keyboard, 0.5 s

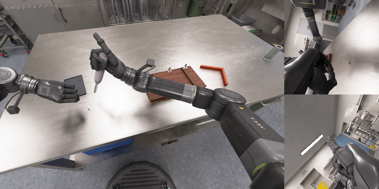R -174 229 296, -72 -43 -55, -45 -32 84, 0, tips 66 95 80, 22 35 68, 5 31 61, -11 28 58, -27 37 70. L -274 426 285, 51 75 43, -81 26 52, 0, tips 18 -38 106, 19 -51 108, 7 -44 71, -10 -41 63, -21 -40 57. Base. Camera 490, 1 81 58, 100 -1 0

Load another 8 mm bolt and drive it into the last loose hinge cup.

L> d13 f13 s11 i10 e17 l2
